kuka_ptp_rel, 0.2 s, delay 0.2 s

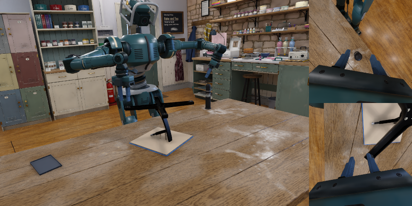R joints 66 64 -67 111 -99 95 -75, 419 -307 240, 0 0 -100, 87 49 0, 36. L joints 102 94 -108 110 -71 99 57, 273 413 255, -34 -29 -90, -64 77 -1, 60. Torso joints 463. Base. Camera 1441 -706 515, -84 47 -27, 50 86 -6

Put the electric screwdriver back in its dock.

; hold
